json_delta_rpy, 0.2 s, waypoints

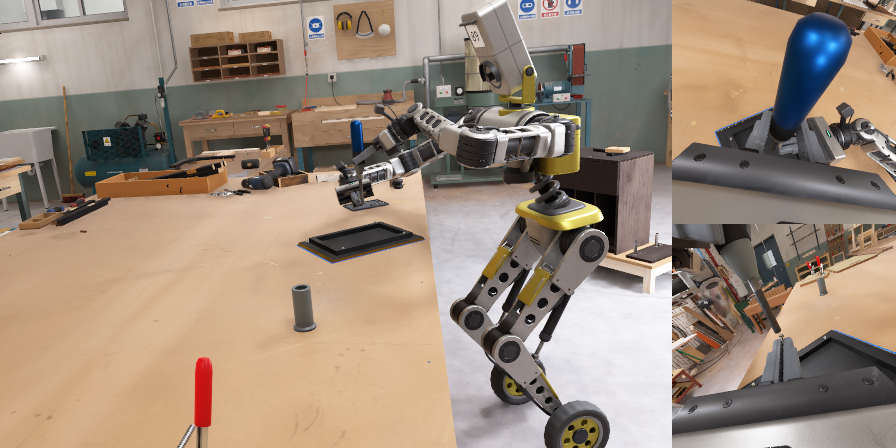R 524 -52 123, 9 99 -9, 98 -10 -17, 2. L 523 -25 254, 77 -36 -52, -42 -91 0, 34. Base. Camera 937 1622 521, -19 -95 -26, -97 22 -8

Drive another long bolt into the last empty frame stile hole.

{"right": {"position": {"x": 6.7, "y": 22.9, "z": -23.8}, "rotation": {"roll": 4.1, "pitch": -10.5, "yaw": 0.2}, "grip": 0.04}, "left": {"position": {"x": -0.9, "y": 0.2, "z": 1.4}, "rotation": {"roll": -0.1, "pitch": -0.1, "yaw": 0.0}, "grip": 0.22}, "base": {"forward": 0.0, "left": -0.1, "turn_left": 0.0}}
